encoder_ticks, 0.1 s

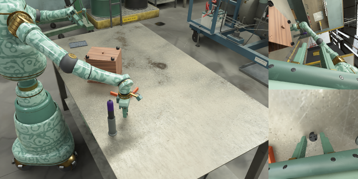R joints 54 58 -71 47 107 -73 43, 443 -579 781, 0 0 -100, -59 -81 0, 36. L joints 39 44 -42 109 147 -54 2, 424 54 1104, 0 -100 1, -49 0 87, 36. Torso joints 365. Base. Camera 7 -1523 1711, 37 71 -59, 88 -47 -1
2658,2707,1235,2585,3265,1212,2538,36,2488,2549,1572,3293,3725,1430,2068,36,365,0,0,2048

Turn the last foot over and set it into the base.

2654,2696,1237,2569,3262,1221,2528,36,2487,2549,1573,3294,3725,1430,2068,36,365,0,0,2048
